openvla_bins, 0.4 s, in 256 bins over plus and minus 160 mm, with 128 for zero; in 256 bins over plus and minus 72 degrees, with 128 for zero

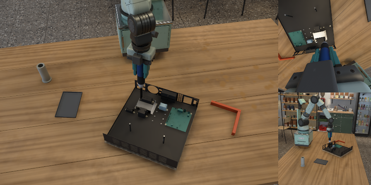R 8 -79 954, 0 67 75, -92 -30 26, 32. Camera 892, -2 -64 -76

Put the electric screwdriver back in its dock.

128 124 122 128 128 128 61
